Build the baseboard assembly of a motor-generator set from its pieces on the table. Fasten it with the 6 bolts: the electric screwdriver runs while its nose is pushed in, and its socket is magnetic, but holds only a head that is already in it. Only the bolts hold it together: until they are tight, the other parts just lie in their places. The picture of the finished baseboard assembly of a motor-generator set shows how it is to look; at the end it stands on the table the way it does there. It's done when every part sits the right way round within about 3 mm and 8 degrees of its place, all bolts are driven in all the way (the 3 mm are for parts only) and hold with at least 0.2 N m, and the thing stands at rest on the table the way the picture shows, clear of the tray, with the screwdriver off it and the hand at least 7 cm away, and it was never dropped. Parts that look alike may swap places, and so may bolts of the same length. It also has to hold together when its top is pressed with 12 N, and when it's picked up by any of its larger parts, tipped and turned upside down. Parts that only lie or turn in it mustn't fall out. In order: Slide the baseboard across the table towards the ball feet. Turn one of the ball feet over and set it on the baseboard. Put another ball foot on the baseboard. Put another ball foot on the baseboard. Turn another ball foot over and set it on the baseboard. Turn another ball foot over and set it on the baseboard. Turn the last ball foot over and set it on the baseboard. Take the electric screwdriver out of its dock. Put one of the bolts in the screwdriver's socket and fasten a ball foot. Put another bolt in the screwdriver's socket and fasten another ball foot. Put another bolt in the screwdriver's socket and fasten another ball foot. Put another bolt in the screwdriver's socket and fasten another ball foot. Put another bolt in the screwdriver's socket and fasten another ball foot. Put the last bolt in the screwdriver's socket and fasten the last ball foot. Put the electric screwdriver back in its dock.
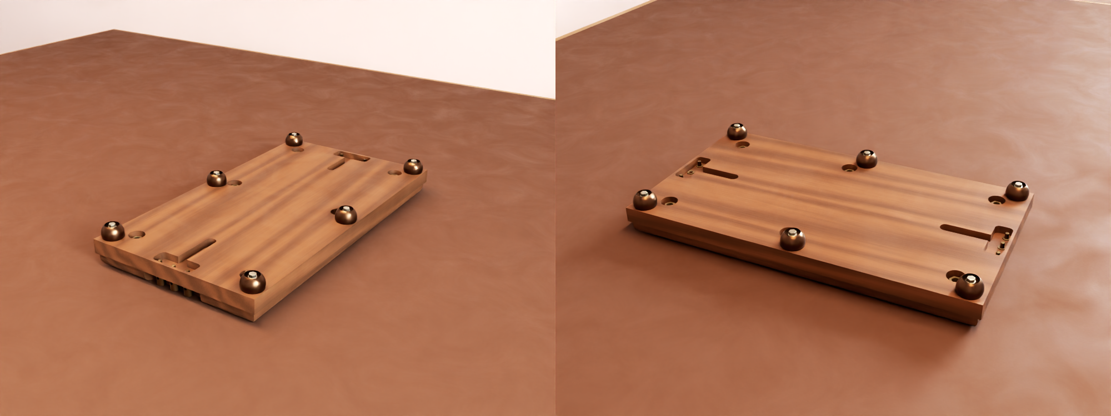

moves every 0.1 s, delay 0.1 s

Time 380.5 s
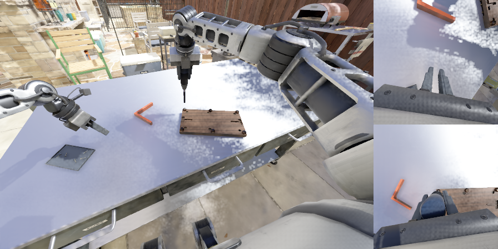C546 R496563388496594533599500511034e551521322 L414596334535593514580478444014e382533256 E482545

L451501484492490509500
L451502484493490509500
L451504482493490510500
L451505481494490510500e495493491
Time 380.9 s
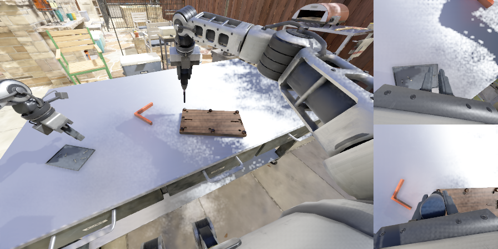C546 R496563388496594533599500511034e551521322 L389597325518598507591486461014e379530251 E482545

L451504482495490510500
L455506484495490510500
L463512487496492509500
L475515491498494507500
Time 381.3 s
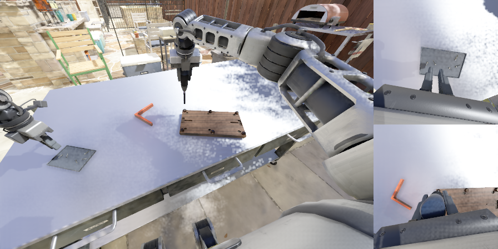C546 R496565388496594533599500511034e551522322 L370602318503600501597497476014e377531248 E482545

L488515495
L496512498
L500507500
hold
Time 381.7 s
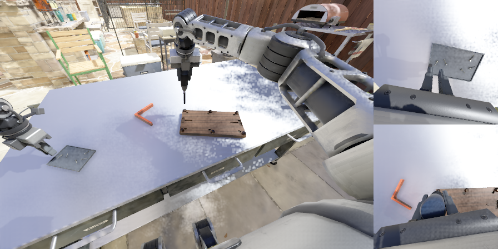C546 R496565388496594533599500511034e551522322 L366607317500600501598500478014e377533248 E482545

hold
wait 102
L500501500
L500502500
L500503500
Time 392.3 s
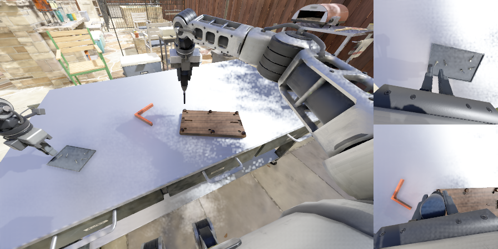C546 R496565388496594533599500511034e551522322 L366607317500600501598500478014e377533248 E482545

L500504500499499500500
L500504499
L500505499
L499505499
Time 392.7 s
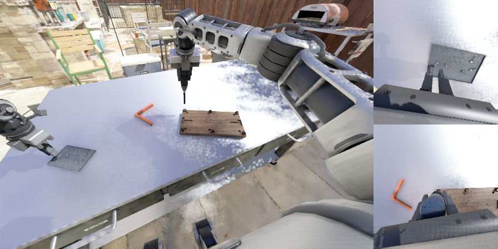C546 R496565388496594533599500511034e551522322 L366609317500600500598500479014e378534249 E482545

L499505500500499500503
L500505500
L500506499501499500497
L500506499
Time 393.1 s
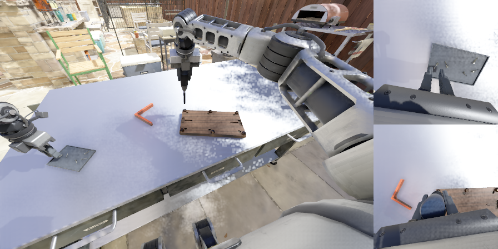C546 R496565388496594533599500511034e551522322 L366611317500600500598500480013e378535249 E482545

L500505499
L500505500
L500505501
L500505501
